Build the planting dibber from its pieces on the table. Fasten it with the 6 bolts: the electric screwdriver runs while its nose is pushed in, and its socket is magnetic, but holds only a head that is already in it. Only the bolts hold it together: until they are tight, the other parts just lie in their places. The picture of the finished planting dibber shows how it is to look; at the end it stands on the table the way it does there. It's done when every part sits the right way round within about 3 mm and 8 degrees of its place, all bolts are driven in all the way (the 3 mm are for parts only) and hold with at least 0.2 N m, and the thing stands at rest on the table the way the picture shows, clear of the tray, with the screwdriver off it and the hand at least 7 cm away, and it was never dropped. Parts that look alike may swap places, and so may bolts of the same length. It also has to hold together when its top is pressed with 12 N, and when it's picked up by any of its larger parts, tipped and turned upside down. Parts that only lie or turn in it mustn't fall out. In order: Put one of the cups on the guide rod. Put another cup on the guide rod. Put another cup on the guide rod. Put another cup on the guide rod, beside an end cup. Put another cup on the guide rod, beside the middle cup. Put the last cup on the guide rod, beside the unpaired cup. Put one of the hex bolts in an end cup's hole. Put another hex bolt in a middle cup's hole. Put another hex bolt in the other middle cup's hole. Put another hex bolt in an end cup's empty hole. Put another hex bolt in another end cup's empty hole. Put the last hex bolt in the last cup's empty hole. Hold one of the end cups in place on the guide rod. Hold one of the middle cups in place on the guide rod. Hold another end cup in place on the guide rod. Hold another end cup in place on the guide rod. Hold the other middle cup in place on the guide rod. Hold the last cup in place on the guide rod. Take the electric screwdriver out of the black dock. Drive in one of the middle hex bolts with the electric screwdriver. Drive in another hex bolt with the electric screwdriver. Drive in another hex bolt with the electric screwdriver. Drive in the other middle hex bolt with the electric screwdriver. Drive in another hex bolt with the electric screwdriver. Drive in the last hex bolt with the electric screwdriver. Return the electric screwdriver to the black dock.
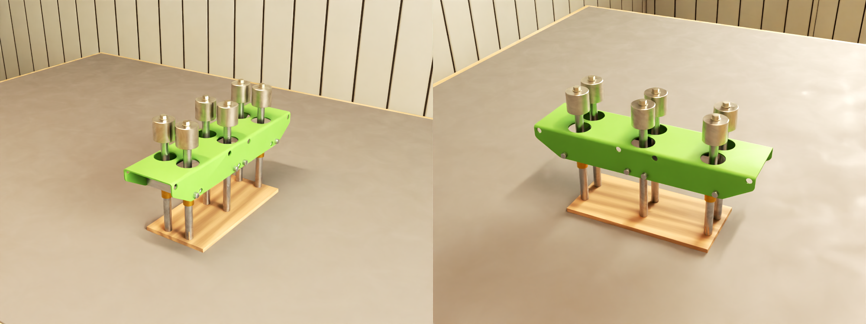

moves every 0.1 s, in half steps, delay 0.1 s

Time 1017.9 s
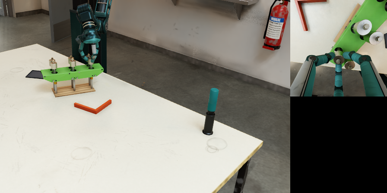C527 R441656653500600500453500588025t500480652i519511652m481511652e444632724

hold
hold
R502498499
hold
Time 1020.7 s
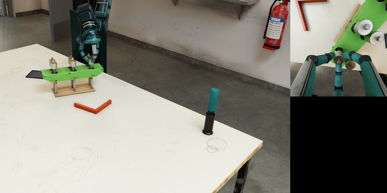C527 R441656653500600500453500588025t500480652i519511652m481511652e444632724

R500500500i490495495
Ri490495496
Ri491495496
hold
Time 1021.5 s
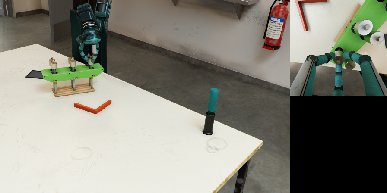C527 R441656653500600500453500588025t500480652i519511652m481511652e444632724

Ri491496496
Ri491496496
Ri491496496
Ri490496496
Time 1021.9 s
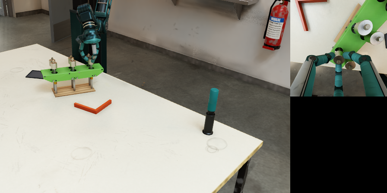C527 R441656653500600500453500588025t500480652i519511652m481511652e444632724

Ri490496496
Ri490496496
Ri490496496
Ri490496496
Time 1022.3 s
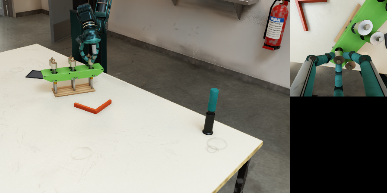C527 R441656653500600500453500588025t500480652i519511652m481511652e444632724

Ri490496496
Ri490496496
Ri490496496
Ri490496496
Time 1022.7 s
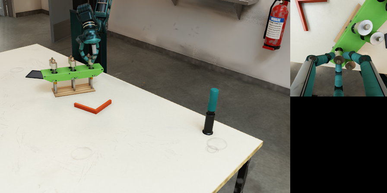C527 R441656653500600500453500588025t500480652i519511652m481511652e444632724

Ri490496496
Ri490496496
R502498499i490496496
R503498501i490496496
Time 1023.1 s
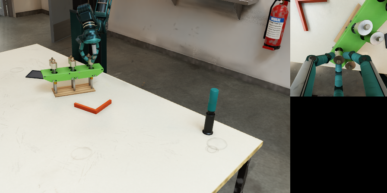C527 R441656653500600500453500588025t500480652i519511652m481511652e444632724

Ri490496496m509494496
Ri490496496m509494496
R501498502i490496496m509494496
R499498503i490496496m509494496
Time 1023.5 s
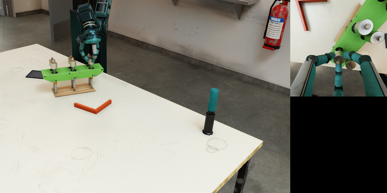C527 R442656653500600500453500588025t500480652i519511652m481511652e445632724

R498498504i490496496m509494496
R497500502i490496496m509494496
R496500498i490496496m509494496
Ri490496495m509494496
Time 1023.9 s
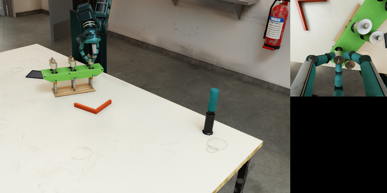C527 R441656653500600500453500588025t500480652i519511652m481511652e444632724

R500498496i490496495
Ri490496496m509494496
R503498498i490496496m509494496
Ri490496496m509494496
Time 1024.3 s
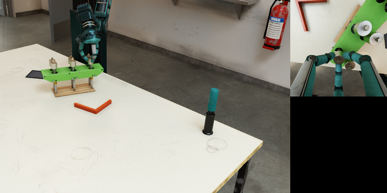C527 R441656653500600500453500588025t500480652i519511652m481511652e444632724

R504500502i490496496m509494496
R502500503i490496496m509494496
R500500504i490496496m509494496
R499500505i490496496m509494496
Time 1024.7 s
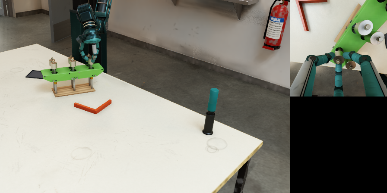C527 R441656653500600500453500588025t500480652i519511652m481511652e444632724

R498500504i490496496m509494496
Ri490496496m509494496
R499500498i490496496m509494496
Ri490496496m509494496
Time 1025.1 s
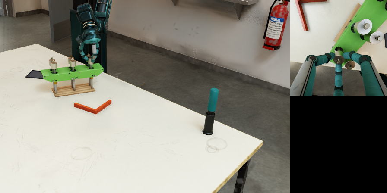C527 R441656653500600500453500588025t500480652i519511652m481511652e444632724

Ri490496496m509494496
Ri490496496m509494496
R500500500i490496496m509494496
Ri490496496m509494496
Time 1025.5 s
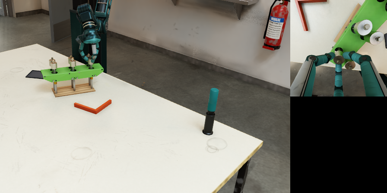C527 R441656653500600500453500588025t500480652i519511652m481511652e444632724

Ri490496496m509494496
Ri490496496m509494496
Ri490496496m509494496
Ri490496496m509494496
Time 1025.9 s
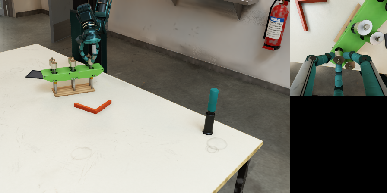C527 R441656653500600500453500588025t500480652i519511652m481511652e444632724

Ri490496496m509494496
Ri490496496m509494496
Ri490496496m509494496
Ri490496496m509494495
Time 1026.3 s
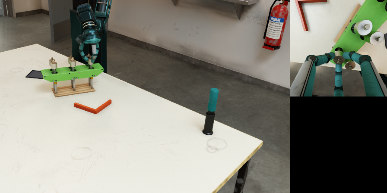C527 R441656653500600500453500588025t500480652i519511652m481511652e444632724

Ri490496496m509494495
Ri490496496m509494495
Ri490496496m509494496
Ri490496496m509494496
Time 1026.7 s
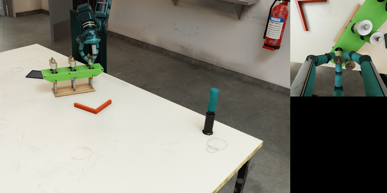C527 R441656653500600500453500588025t500480652i519511652m481511652e444632724

Ri490496496m509494496
Ri490496496m509494496
Ri490496496m509494496
Ri490496496m509494496
